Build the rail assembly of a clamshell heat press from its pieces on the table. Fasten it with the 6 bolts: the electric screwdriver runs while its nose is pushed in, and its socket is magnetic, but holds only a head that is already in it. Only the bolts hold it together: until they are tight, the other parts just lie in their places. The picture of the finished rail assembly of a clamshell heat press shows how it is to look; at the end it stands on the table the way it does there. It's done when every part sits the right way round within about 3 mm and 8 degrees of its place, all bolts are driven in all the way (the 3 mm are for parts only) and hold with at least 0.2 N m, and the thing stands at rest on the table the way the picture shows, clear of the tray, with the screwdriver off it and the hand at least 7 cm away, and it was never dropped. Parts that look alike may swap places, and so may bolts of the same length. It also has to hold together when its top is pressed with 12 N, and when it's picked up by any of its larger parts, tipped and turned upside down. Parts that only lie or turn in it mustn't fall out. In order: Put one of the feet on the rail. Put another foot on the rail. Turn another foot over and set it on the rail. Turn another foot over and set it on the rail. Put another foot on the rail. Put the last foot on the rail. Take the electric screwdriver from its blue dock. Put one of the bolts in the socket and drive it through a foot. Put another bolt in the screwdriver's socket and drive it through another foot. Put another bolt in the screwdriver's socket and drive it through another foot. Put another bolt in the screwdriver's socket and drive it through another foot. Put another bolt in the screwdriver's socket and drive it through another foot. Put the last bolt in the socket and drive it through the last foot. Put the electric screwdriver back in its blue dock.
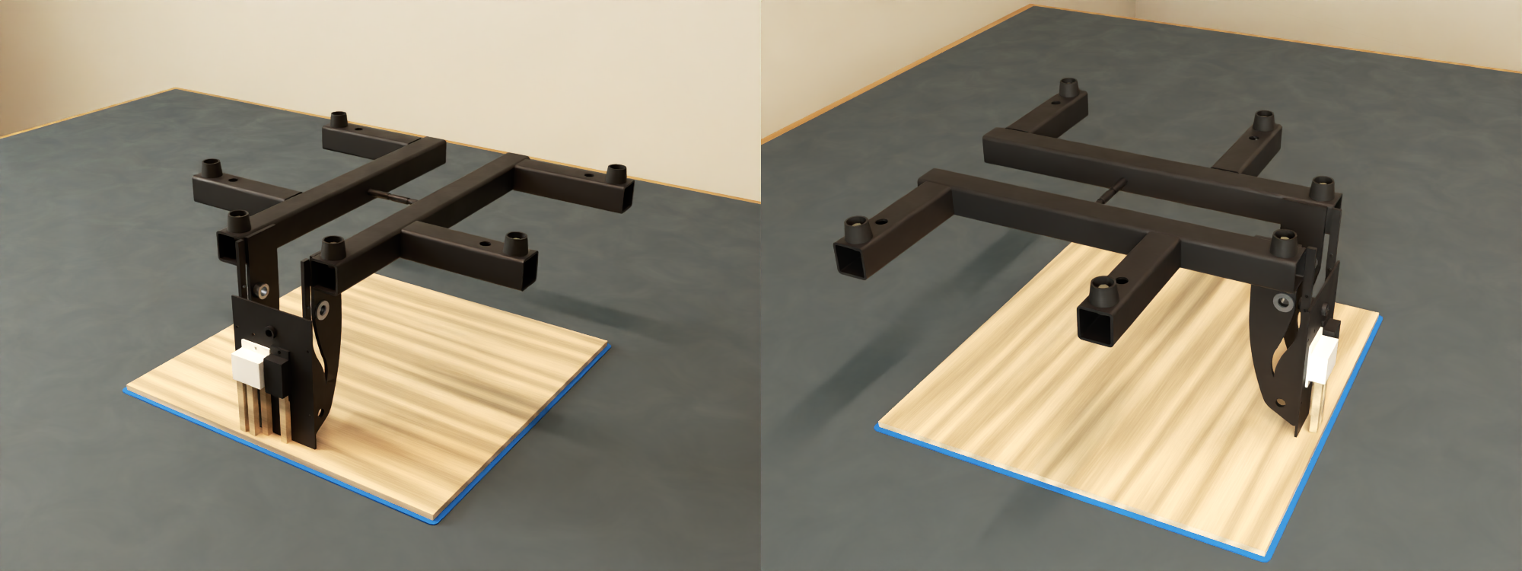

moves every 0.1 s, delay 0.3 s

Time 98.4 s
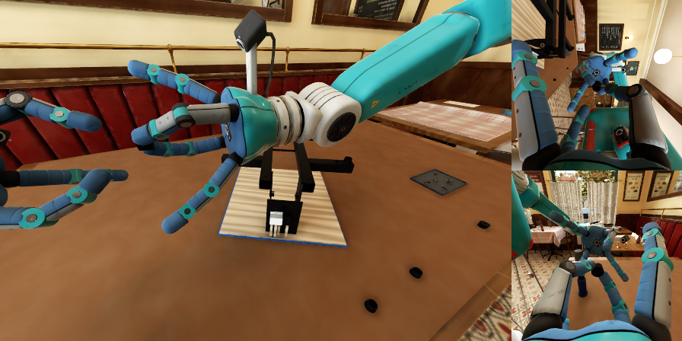C535 R472517291409500459471571564012t500488623i581500619m500513623r419500619e583483327 L462517286591500541471429564035t500524623i596500608m500476623r404500608e377520202 E476534

L513498505
L509499503
hold
hold
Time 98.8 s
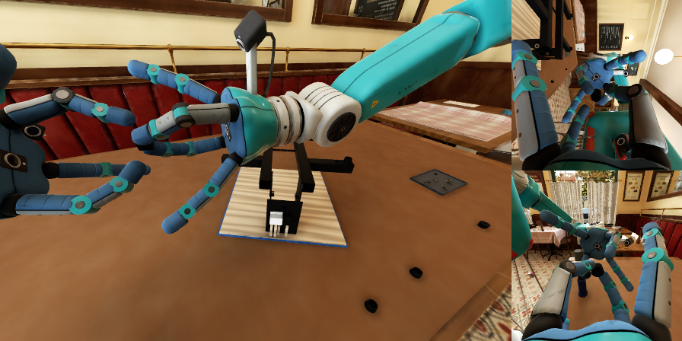C535 R472517291409500459471571564012t500488623i581500619m500513623r419500619e583483327 L468517289591500541471429564035t500524623i596500608m500476623r404500608e379521208 E476534

L500498499t500496500m500503500
Lt500494500m500505500
hold
Lt500494500m500505500
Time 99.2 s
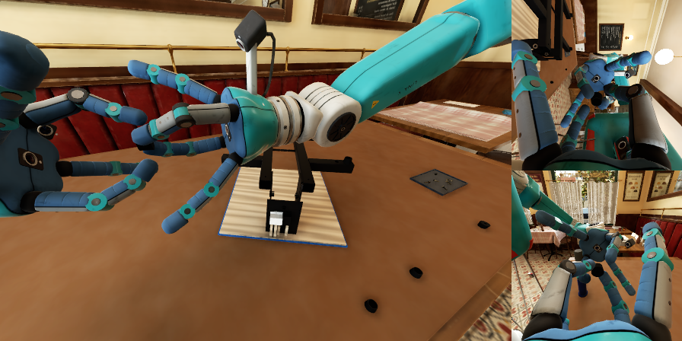C535 R472517291409500459471571564012t500488623i581500619m500513623r419500619e583483327 L469517290591500541471429564034t500524623i596500608m500476623r404500608e379521208 E476534

Lt500494500m500505500
Lt500494500m500505500
Lt500494500m500505500
Lt500494500m500505500
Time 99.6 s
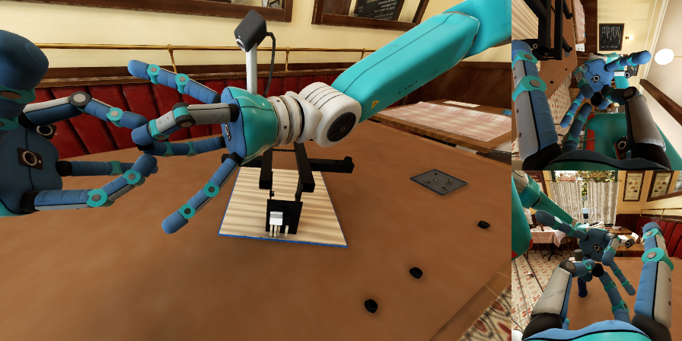C535 R472517291409500459471571564012t500488623i581500619m500513623r419500619e583483327 L469517290591500541471429564021t500516623i596500608m500482623r404500608e379521208 E476534

Lt500500499m500505500
Lt500497498m500502499
Lt500494496i498500501m500507496r501500501
Lt500492497i496500504m500508496r504500504
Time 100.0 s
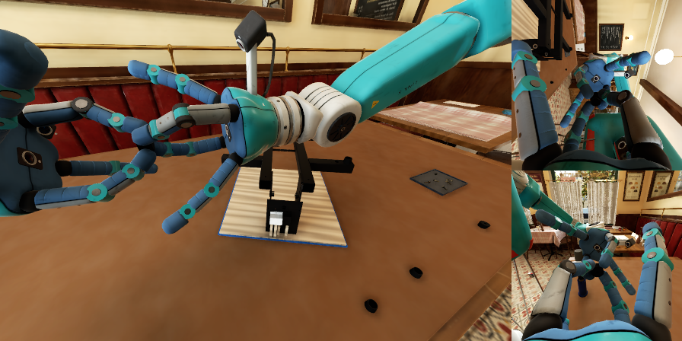C535 R472517291409501459471571564012t500488623i581500619m500513623r419500619e583483327 L469517290591500541471429564013t500512624i596500608m500486624r404500608e379521208 E476534

Li495500504m500507496r506500505
Li495500504r506500505
Li495500504r505500504
Li495500504r505500503
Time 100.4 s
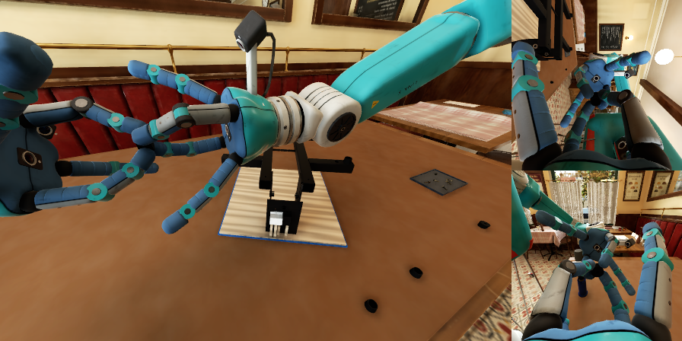C535 R472517291409501459471571564012t500488623i581500619m500513623r419500619e583483327 L469517290591500541471429564012t500512624i593500611m500487623r407500611e379521208 E476534

Li494500504r503500502
Li496500503r503500502
Lr504500503
Li498500501
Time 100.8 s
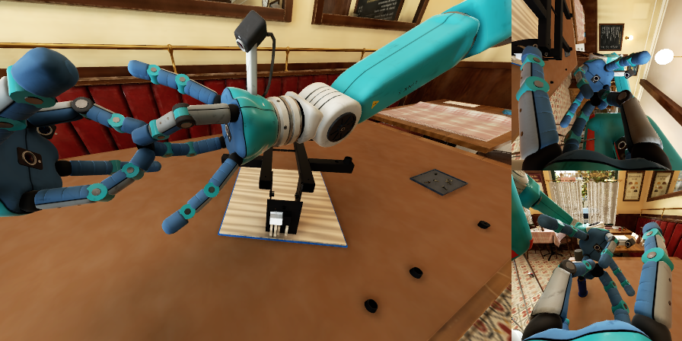C535 R472517291409500459471571564012t500488623i581500619m500513623r419500619e583483327 L469517290591500541471429564012t500512624i588500616m500486623r413500616e379521208 E476534

Li499500500r502500501
hold
Li498500501r499500499
Li497500502r501500500
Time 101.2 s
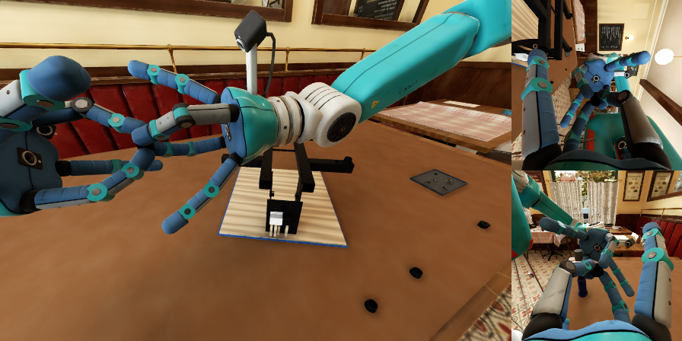C535 R472517291409500459471571564012t500488623i581500619m500513623r419500619e583483327 L469517290591500541471429564012t500512624i584500618m500487623r416500618e379521208 E476534

Lr502500501
Lr503500502
Lr502500501
hold
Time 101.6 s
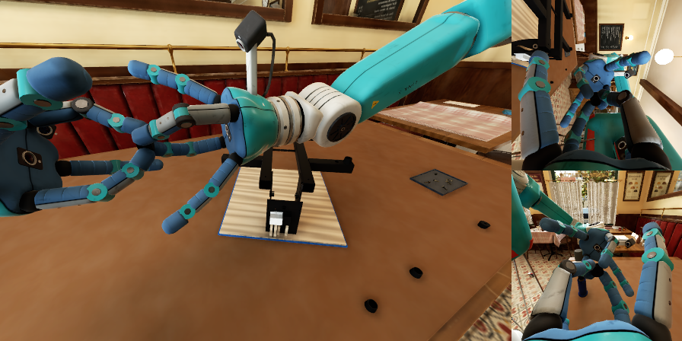C535 R472517291409500459471571564012t500488623i581500619m500513623r419500619e583483327 L469517290591500541471429564012t500512624i582500619m500487623r417500618e379521208 E476534

hold
hold
hold
hold
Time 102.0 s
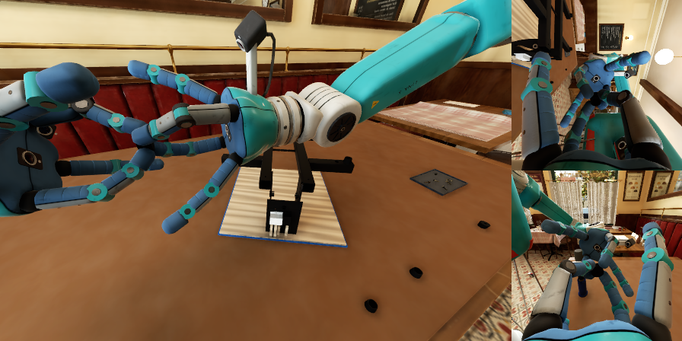C535 R472517291409500459471571564012t500488623i581500619m500513623r419500619e583483327 L469517290591500541471429564012t500512624i581500619m500487623r419500619e379521208 E476534

hold
hold
hold
hold
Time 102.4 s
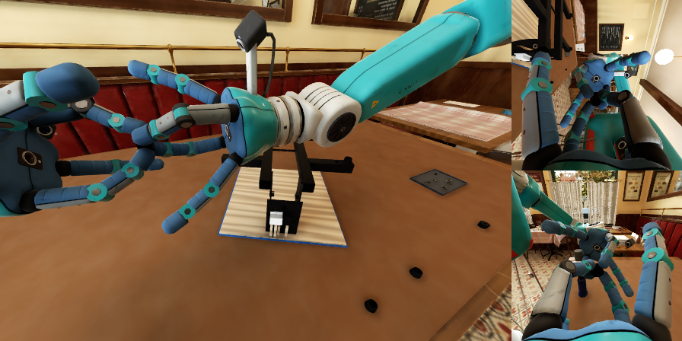C535 R472517291409500459471571564012t500488623i581500619m500513623r419500619e583483327 L469517290591500541471429564012t500512624i581500619m500487623r419500619e379521208 E476534

hold
hold
hold
Lm500506497
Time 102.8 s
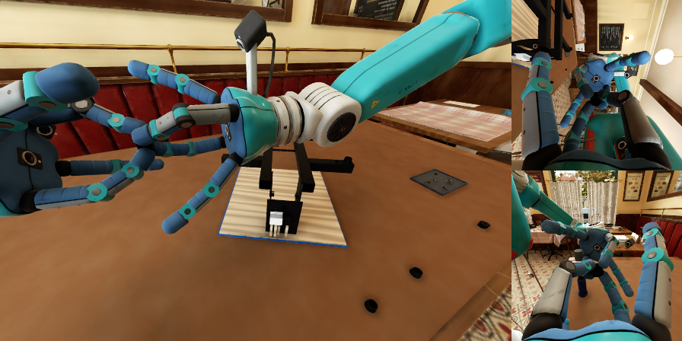C535 R472517291409500459471571564012t500488623i581500619m500513623r419500619e583483327 L469517290591500541471429564012t500512624i581500619m500487623r419500619e379521208 E476534

hold
hold
hold
hold
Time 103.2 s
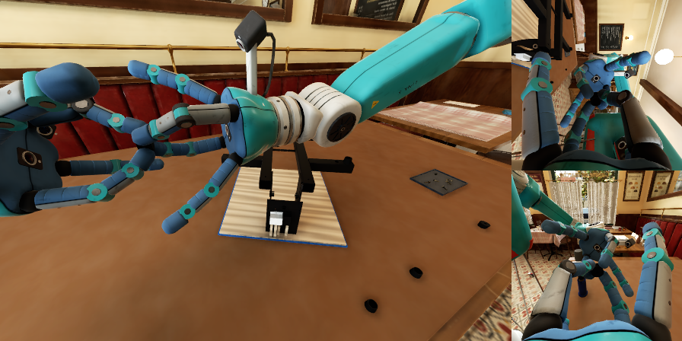C535 R472517291409500459471571564012t500488623i581500619m500513623r419500619e583483327 L469517290591500541471429564012t500512624i581500619m500486623r419500619e379521208 E476534

hold
hold
hold
hold
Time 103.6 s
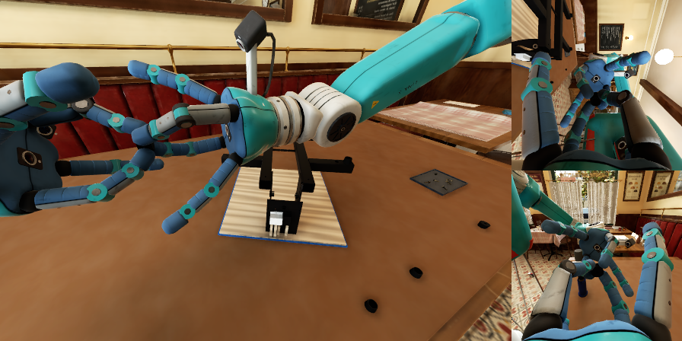C535 R472517291409500459471571564012t500488623i581500619m500513623r419500619e583483327 L469517290591500541471429564012t500512624i581500619m500486623r419500619e379521208 E476534

hold
hold
hold
hold
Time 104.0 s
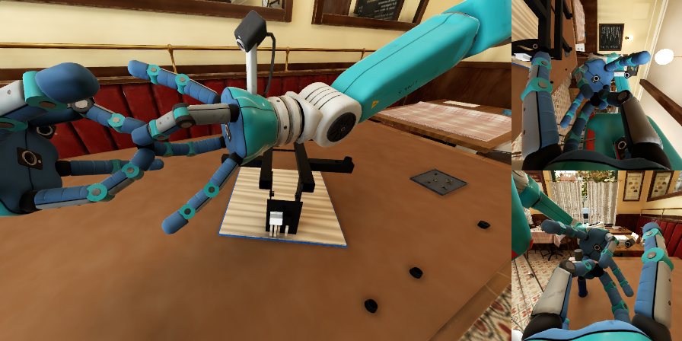C535 R472517291409500459471571564012t500488623i581500619m500513623r419500619e583483327 L469517290591500541471429564012t500512624i581500619m500486623r419500619e379521208 E476534

hold
hold
Lt500493496
hold
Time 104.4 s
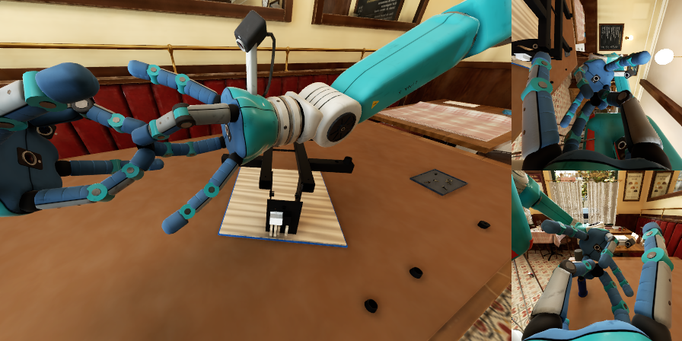C535 R472517291409500459471571564012t500488623i581500619m500513623r419500619e583483327 L469517290591500541471429564012t500512624i581500619m500486623r419500619e379521208 E476534

hold
hold
hold
Rt500503499m500496499
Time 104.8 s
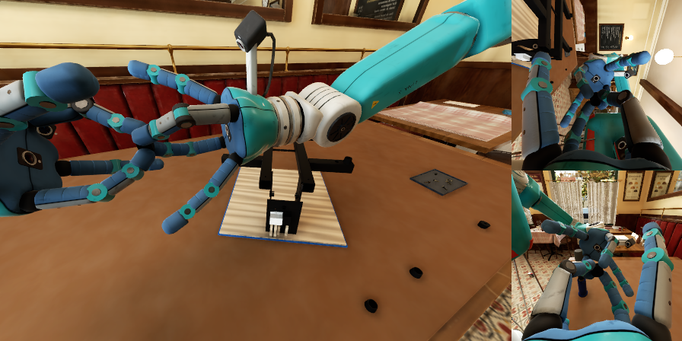C535 R472517291409500459471571564012t500488623i581500619m500513623r419500619e583483327 L469517290591500541471429564012t500511623i581500619m500486623r419500619e379521208 E476534

Rt500499500m500501500 Lt500494497m500507497
Rt500498500m500502500
Rt500497500m500503500
Rt500496500m500503500
Rt500492500i505500497m500508500r495500497
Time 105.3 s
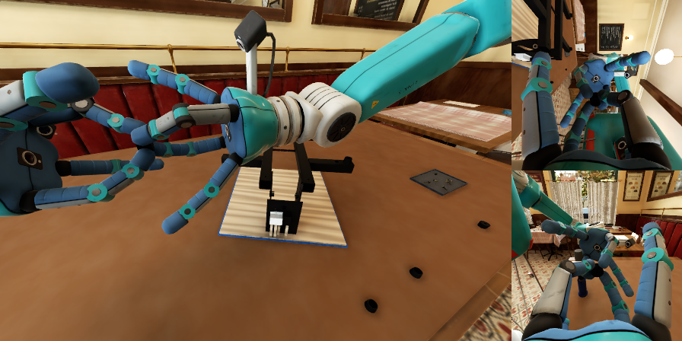C535 R472517291409500459471571564015t500486623i581500619m500515624r419500619e583483326 L469517290591500541471429564012t500511623i581500619m500486623r419500619e379521208 E476534

Rt500491500i510500494m500508500r490500494
Ri511500492r489500492
Ri509500493r491500493
hold
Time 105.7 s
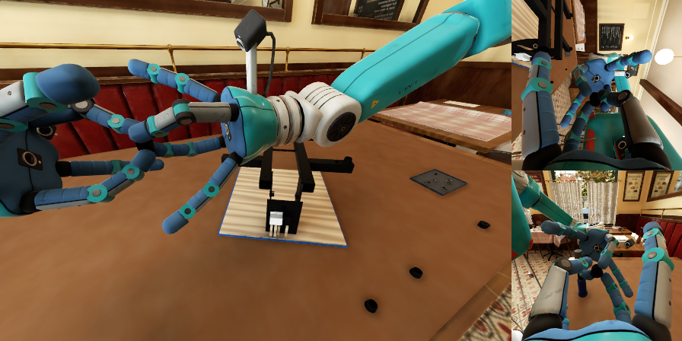C535 R472517291409500459471571564028t500479623i585500617m500521624r415500617e583482327 L469517290591500541471429564012t500511623i581500619m500486623r419500619e379521208 E476534

hold
Rm500501499
hold
hold
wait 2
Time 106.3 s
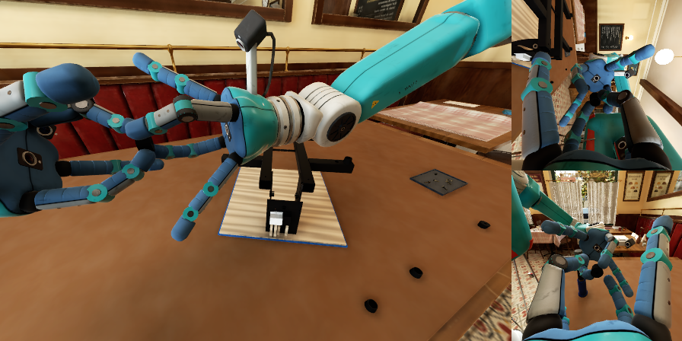C535 R472517291409500459471571564036t500476623i590500613m500525623r410500613e583483327 L469517290591500541471429564012t500511623i581500619m500486623r419500619e379521208 E476534

R504499501 L497498498
R510499504 L491498496
R518498508501501499500 L483498491500500501500
R526498513503502499500 L474498487499500503500m500508497
R528499522510505495500 L466496484496500511500
R526500532518510490500 L460493483492500521500
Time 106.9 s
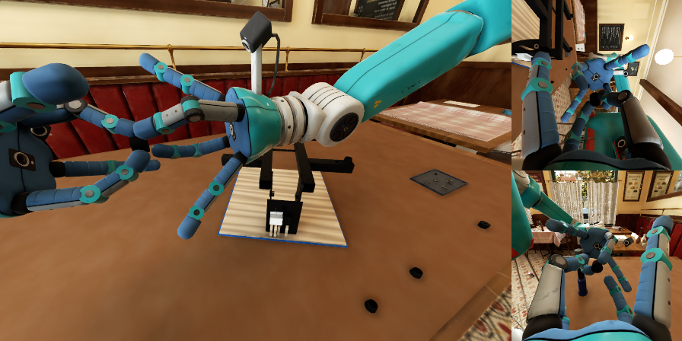C535 R475518292409501459471571564036t500476623i590500613m500525623r410500613e586480326 L466517289591500541471429564012t500511623i581500619m500486623r419500619e377520205 E476534

R524500538525514485500 L456492482488501530500m500508496
R524499541529515481500 L455494480486502535500
R528497540529512477500 L456493480485502538500
R533495537526510474500 L456493481485501539500
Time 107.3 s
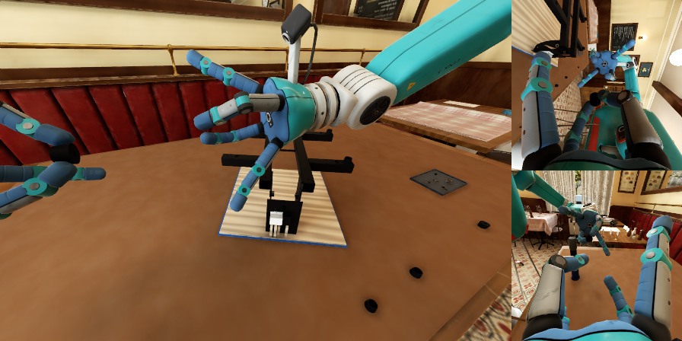C535 R486519304406518471487559580036t500476623i590500613m500525623r410500613e600469321 L450517282588525540487430571012t500511623i581500619m500486623r419500619e363495198 E476534

R531494530521507475500 L459494485487501534500
R526495520513503478500e492449491 L468495488489501526500
R523495515508502480500e490457491 L475496490491501522500
R522495515507501480500e494470491 L476496491492501520500
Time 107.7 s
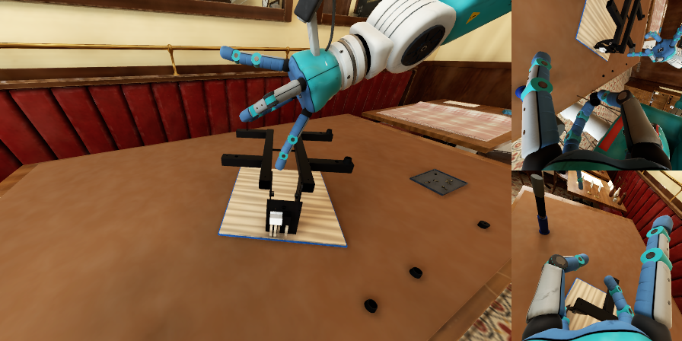C535 R499519322416555502516521597036t500476623i590500613m500525623r410500613e606451315 L430515273560575528523451584011t500511623i581500619m500486623r419500619e360467198 E476534

R527494512505500477500e500481491 L475495489491501520500
R532492507503498473500e503488492 L473495487490501521500
R536491503500496470500 L472496486491502521500t500495498m500508496
R539490495496495468500 L473496488492502518500
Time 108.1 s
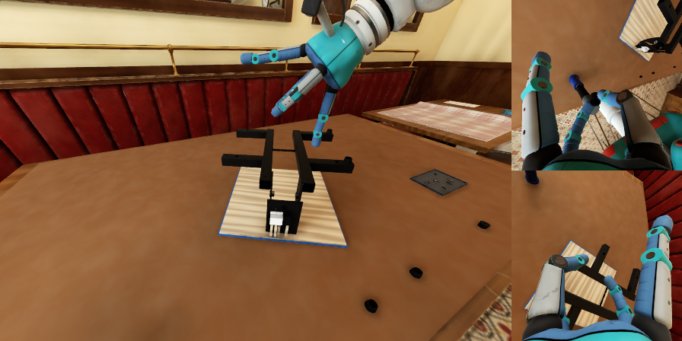C535 R510518330437577513521502598036t500476623i590500613m500525623r410500614e604437311 L418515268532593515536473589011t500511623i581500619m500486623r419500619e361461200 E476534

R538489488493495468500 L477496490494501514500
R533491485492496473500 L484497493497500508500
R526494486493497481500 L490497495499500503500t500494497
R517497489496498490500 L496498497
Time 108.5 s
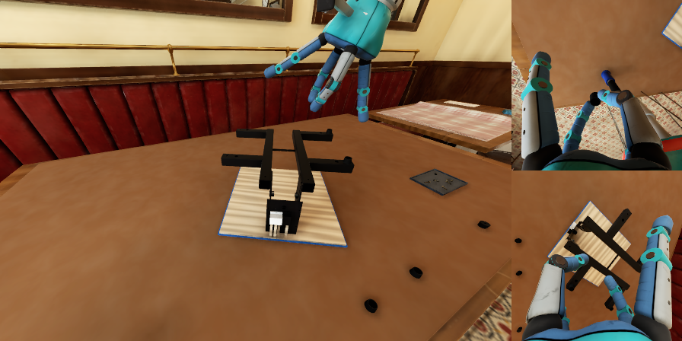C535 R527515329476597508514495599036t500476623i590500614m500525623r410500614e603431309 L405513263505600502543496590011t500511624i581500619m500486623r419500619e361457202 E476534

R510498492499499496500
R505499496
hold
hold
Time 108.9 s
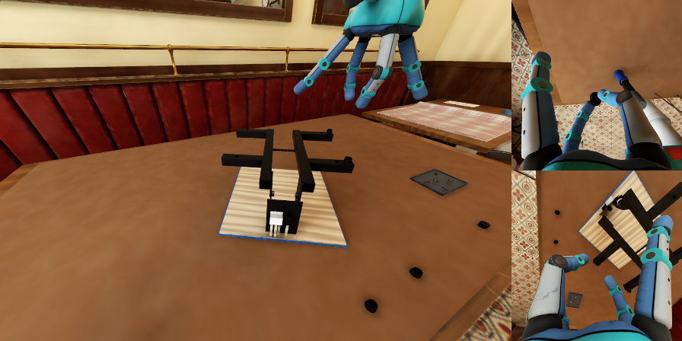C535 R538513324499600499509501600036t500476623i590500614m500525623r410500614e602429308 L401513261500600500543500590011t500511623i581500619m500486623r419500619e361457201 E476534

hold
L500498499
R500498499
R499498500 L500498498 B499500504
R496498501500499500500 L498498495500499500500 B498500512
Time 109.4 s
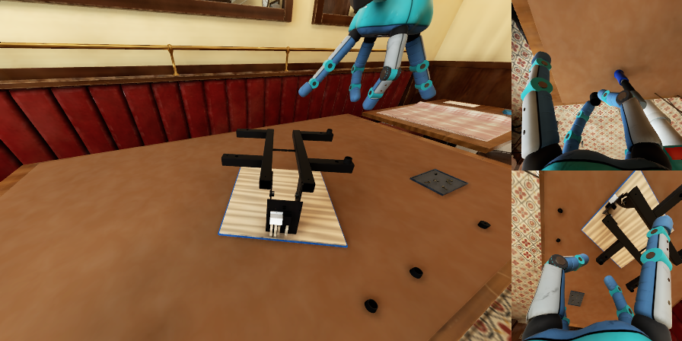C535 R538513324500600500509500600036t500476623i590500614m500525623r410500614e603430308 L401513261500600500543500590011t500511623i581500619m500486623r419500619e361457201 E476534

R491498501500498500500 L497498491500498500500 B497500521
R487498501500497500500 L495499486500497500500 B495501529
R486498501500496500500 L494499485500496500500 B493501536
R486499502500496500500 L493499485500496500500 B492502544
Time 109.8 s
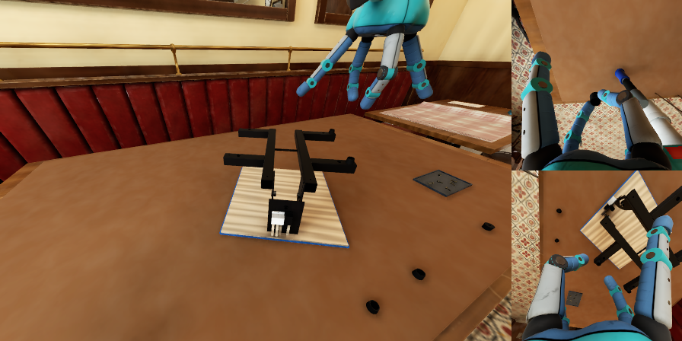C535 R535513324500600499506501600036t500476623i590500614m500525623r410500614e599429310 L400513257500600500540500592011t500511623i581500619m500486623r419500619e362456195 E476534

R485499502500497500500e483495506 L493498486500497500500 B492503551
R484499502500497500500 L493498486500497500500m500507497 B491504559
R484498501500497500500 L493499485500497500500 B489506567
R485498500500496500500 L493499485500496500500 B488507574
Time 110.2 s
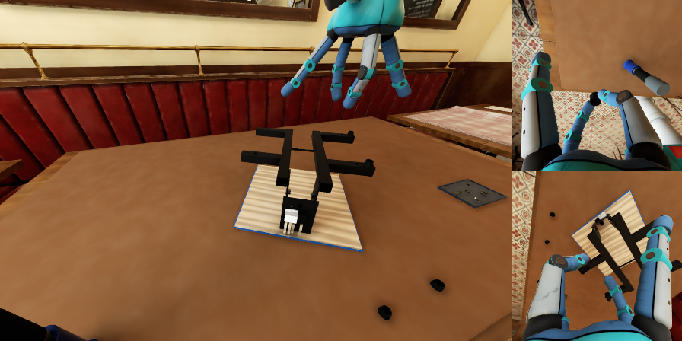C534 R530512326500600499500501600036t500476623i590500614m500525623r410500614e593427315 L399512251500600500534500594011t500511623i581500619m500486623r419500619e365453187 E476534

R484498500501496501500 L494498485500496500500 B488509583
R482499500500497500500 L492498484500497500500 B487510590
R482499500500497500500 L492499484500497500500 B487512597
R485498499500497500500 L494498485500497500500 B487513602
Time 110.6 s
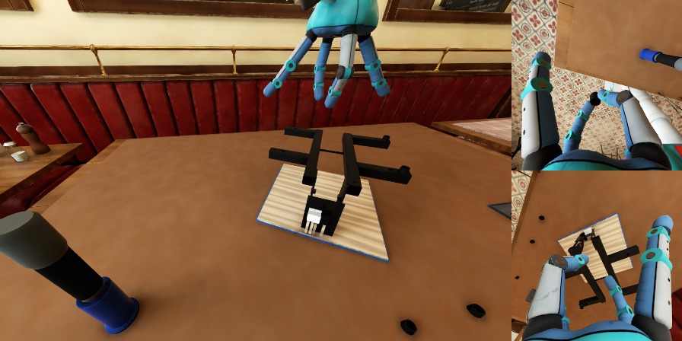C534 R522514321500600500494500600036t500476623i590500614m500525623r410500614e586428312 L396514239500600500529500596011t500511623i581500619m500486623r419500619e366452173 E476534

R487498499500497500500 L495498486500497501500 B488515606
R488499499500497500500 L495499489500497501500 B489517610
R489499499 L494499491500498500500 B489518613
R492499499500499500500 L496499493 B489520611
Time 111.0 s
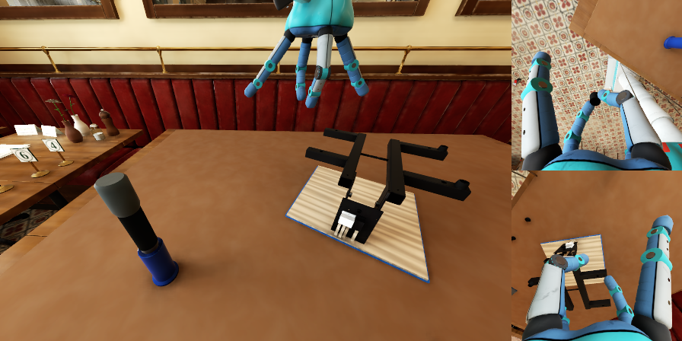C534 R517513322501600499487501599036t500476623i590500614m500525623r410500614e581427317 L397513231500600500522500598011t500511623i581500619m500486623r419500619e374449163 E476534

R496498498 L498498496 B489522609
R499498497 L498498499 B489524605
R500499497501501501500 L497498502 B489526603
R501499497 L497499503500501500500 B490527600
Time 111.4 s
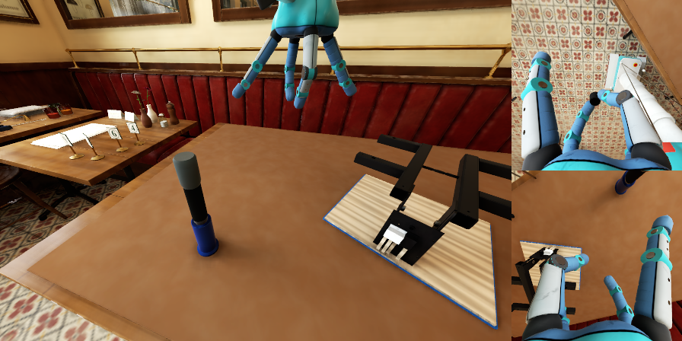C534 R507514321501600499486501599036t500476623i590500614m500525623r410500614e572429317 L389514227500600500521500598011t500511623i581500619m500486623r419500619e370448158 E476534

R503498497500501500500 L498499503500502500500 B490529595
R505498498500502500500 L499499506500502500500 B491532584
R509499497500504500500 L500498511500503500500 B491534577
R510499496500504500500 L500498512500504500500 B492535569
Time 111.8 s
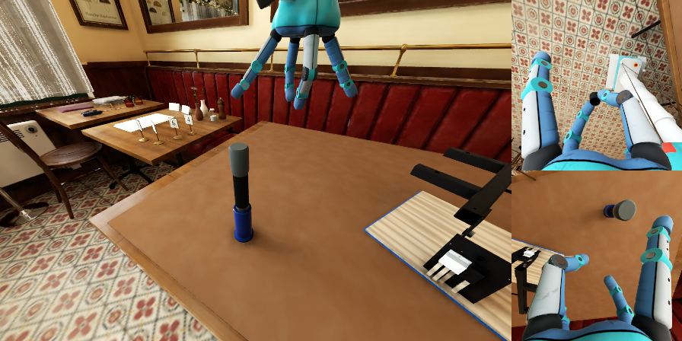C535 R512513319500600500487500599036t500476623i590500614m500525623r410500614e576427316 L392513228500600500522500598011t500511623i581500619m500486623r419500619e373447159 E476534

R511499497500504500500 L501498513500504500500m500508496 B492537559
R512499496500504500500 L501499514500503500500 B493538551
R513499496500504500500 L502499514500504500500e496503517 B493540543
R512498496500503500500 L502498513500504500500 B495541532
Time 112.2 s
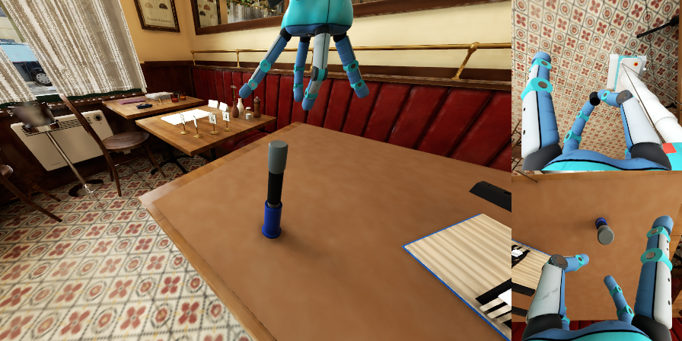C534 R517515321500600500495500600036t500476623i590500614m500525623r410500614e581429316 L390515239500600500529500596011t500511623i581500619m500486623r419500619e368451170 E476534

R515498496500504500500e512497494 L504498516500505501500 B496542523
R516499495500505500500 L504499516500505501500 B496543507
R519499495499506500500 L506499522500506500500 B491544491
R521498493499506500500 L509498520500505500500 B481544491
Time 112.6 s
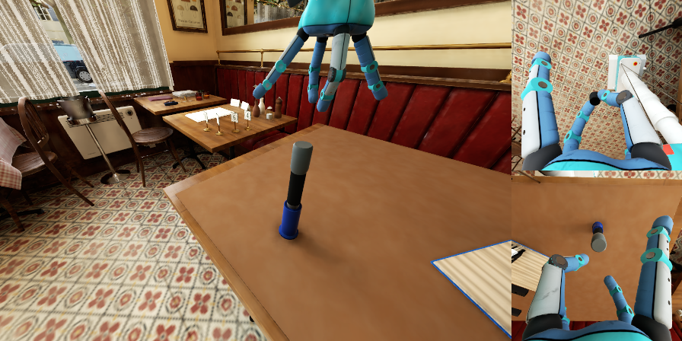C534 R526514320500600500501500600036t500476623i590500614m500525623r410500614e590427314 L394514246499600500536500593011t500511623i581500619m500486623r419500619e369452179 E476534

R512497494501502500500 L507497506 B468541506
R501497496501499500500 L502497492501499500500 B458539506
R499497497 L501498492 B450538501
R505499500500500500500 L505499502 B442536496
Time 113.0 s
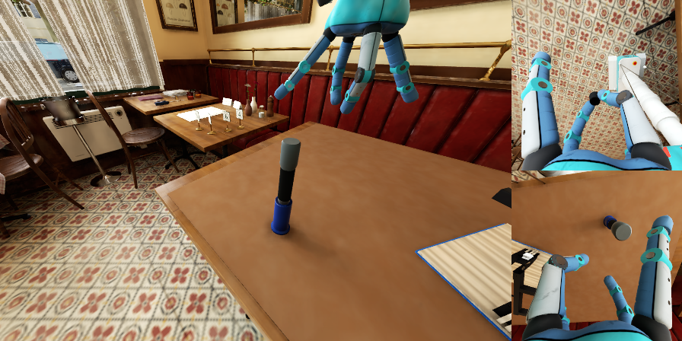C534 R536512314500600499512501599036t500476623i590500614m500525623r410500614e600425304 L397512253500600499545501589011t500511623i581500619m500486623r419500619e366452187 E476534

R510499501500501500500 L508498507500502500500 B436535493
R511498498500502500500 L507498506 B432533491
R509498498 L506498504 B430530490
R508499500 L506499503500501500500 B430528490
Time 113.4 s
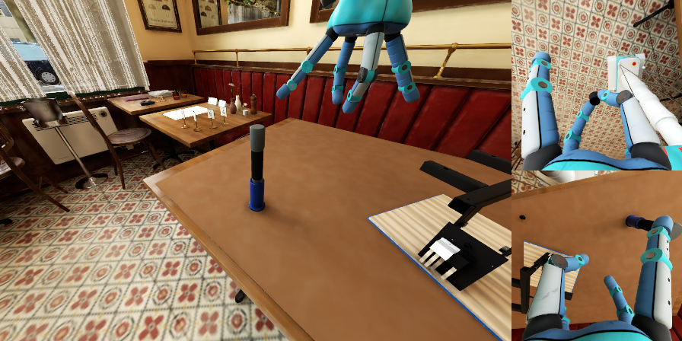C534 R541515308500600499512501599036t500476623i590500614m500525623r410500614e605428297 L402515250500600500546500589011t500511623i581500619m500486623r419500619e368456185 E476534

R506499503 L506499503 B432526491
R504499503 L505499503 B436524492
R502498502 L502499500500499500500 B443522496
R499498503 L501499498 B452520499
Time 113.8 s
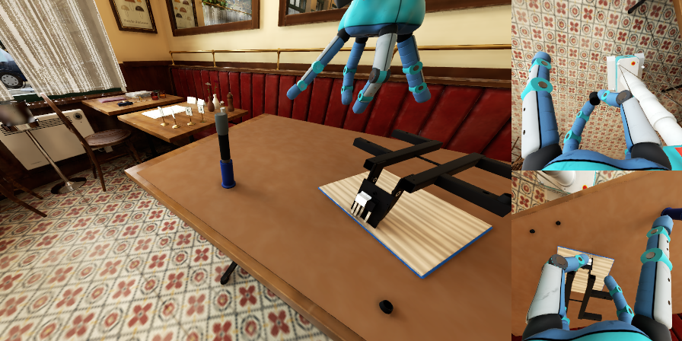C534 R538510311500600499514501599036t500476623i590500614m500525623r410500614e601425299 L398510255500600500547500588011t500511623i581500619m500486623r419500619e361452193 E476534

R497499505500499500500 L500499498500499500500 B461519503
R495500505500498500500 L499499498500498500500 B472519508
R493499503500498500500 L497499494 B484519513
R492499503500498499500 L496500493500498500500 B493518516
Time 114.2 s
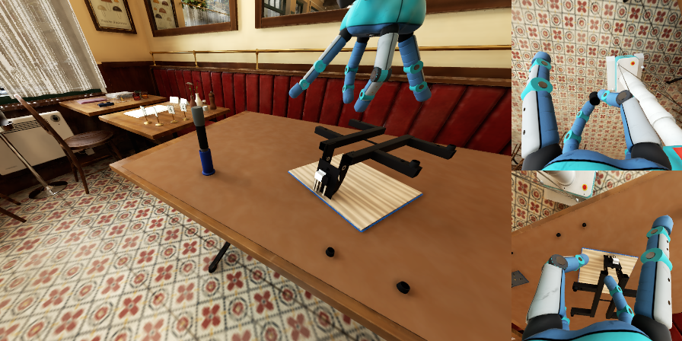C535 R540513314500600500513500599036t500476623i590500614m500525623r410500614e604428302 L401513255500600500546500589011t500511623i581500619m500486623r419500619e364455193 E476534

B496518509
R505499500500501500500 L502499506500501500500m500507497 B497519492
R517498494500504501500 L509497514500504500500 B498519478
R523498492500505501500e521501488 L512497518500505500500 B498518466
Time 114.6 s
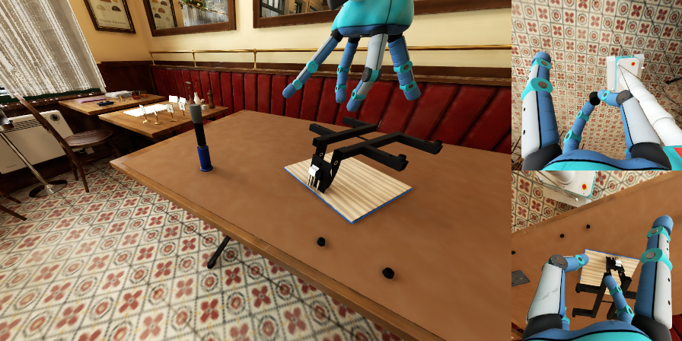C534 R536512320501600500508500600036t500476623i590500614m500525623r410500614e601426309 L400512255500600500541500591011t500511623i581500619m500487623r419500619e366453191 E476534

R522499493500505500500 L511499520500506500500 B498518457
R518499495500505500500 L510499518500505500500 B498517452
R516499496500504500500 L509499514500504500500 B498515445
R515498496500503500500 L509498511500503500500 B498514441
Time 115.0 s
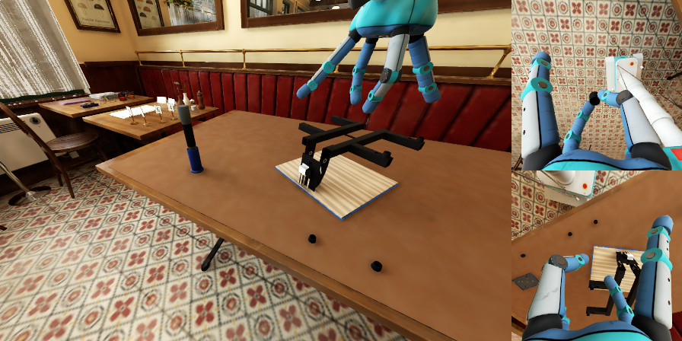C534 R545514316500600500518500598036t500476623i590500614m500525623r410500614e609430300 L403514266500600500551500586011t500511623i581500619m500486623r419500619e362458207 E476534

R512498497500503499500 L508498509500502500500 B499511438
R511499498500502499500 L507498509500502500500 B499510433
R512499498500502500500 L508499509500502500500 B500508426
R514498497500502500500 L510499509501503500500 B501506422
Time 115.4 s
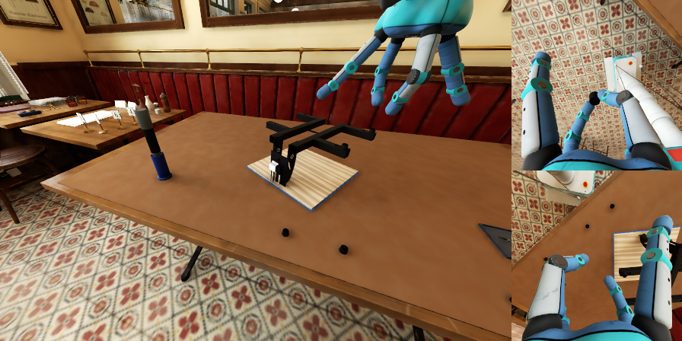C534 R551514314500600500525500597036t500476623i590500614m500525623r410500614e614432295 L405514273500600500556500583011t500511623i581500619m500486623r419500619e361460216 E476534

R512498498500502500500 L509498508 B501503420
R509499499500502500500 L508498507500501500500 B501501418
R509499499 L507499505500501500500 B502498418
R508499500 L507499504 B502496417
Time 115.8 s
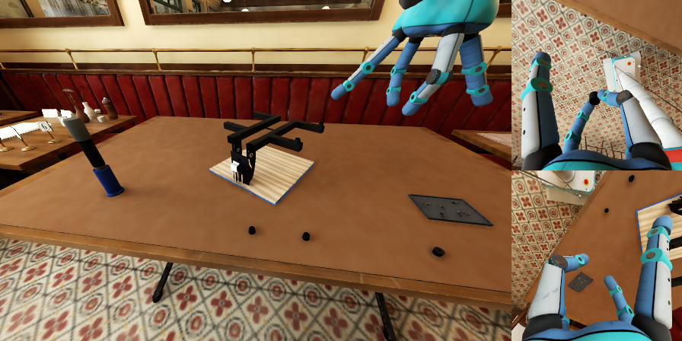C534 R560514312500600500529500596036t500476623i590500614m500525623r410500614e624435289 L413514278500600501560500580011t500511623i581500619m500486623r419500619e366460223 E476534

R506499501 L506499503 B502494417
R505498501 L505498502 B502492418
R504498502 L504498500 B502489422
R502499504 L503498498 B502487426
